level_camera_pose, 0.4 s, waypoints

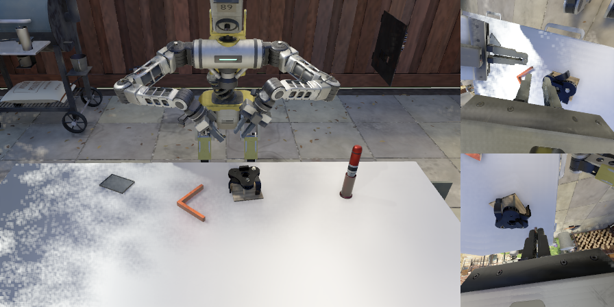R -33 746 1159, 62 79 1, -4 2 100, 5. L 42 711 1143, -55 84 -2, 83 55 4, 24. Base. Camera 1685, 0 58 82, 100 -1 0
R492687540562579501496502600005 L510678536445584498583555504024 B500500500

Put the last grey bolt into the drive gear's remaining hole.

R497685541565576501497501600000 L509675541435576499576565502024
